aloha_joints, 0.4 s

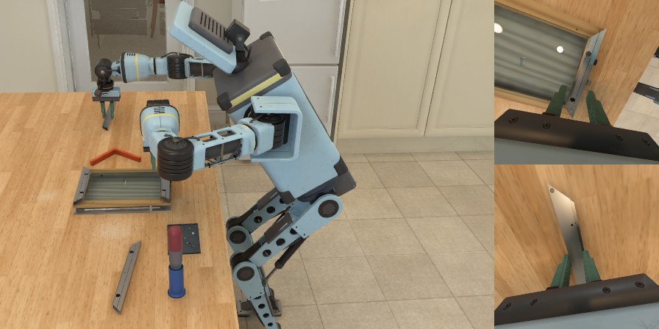R joints 111 44 -78 44 -99 87 -89, 637 -500 28, 0 0 -100, 100 -3 0, 23. L joints 124 39 -89 125 -87 86 1, 400 115 113, -1 -8 -100, -100 -8 2, 38. Torso joints 330. Base. Camera 345 1801 1043, -12 -87 -48, -99 12 4
[2.163, 0.679, -1.545, 2.190, -1.512, 1.507, 0.019, 0.34, 1.931, 0.776, -1.353, 0.767, -1.725, 1.522, -1.557, 0.21, 0.330, 0.000, 0.000, 0.000]

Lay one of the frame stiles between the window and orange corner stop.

[2.058, 0.747, -1.425, 2.012, -1.399, 1.234, 0.129, 0.34, 1.996, 0.791, -1.327, 0.811, -1.695, 1.613, -1.480, 0.00, 0.329, 0.000, 0.000, 0.000]
